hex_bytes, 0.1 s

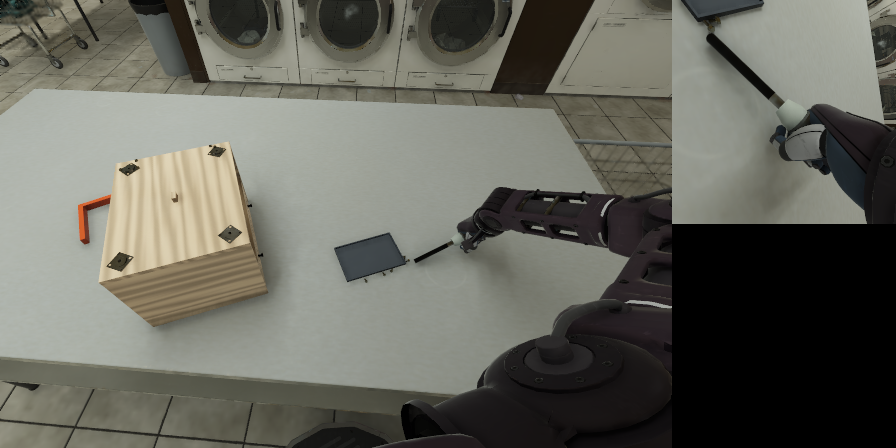R 325 631 421, 37 90 -23, -30 35 89, 0, tips 30 53 86, 17 30 59, 5 29 59, -8 25 55, -18 24 54. Base. Head -26 51. Camera 648, 0 78 62, 100 0 0

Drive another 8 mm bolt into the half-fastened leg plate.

7FE81A7E3800800800FFF800800800800800800800800800800800800800800800800800800800800
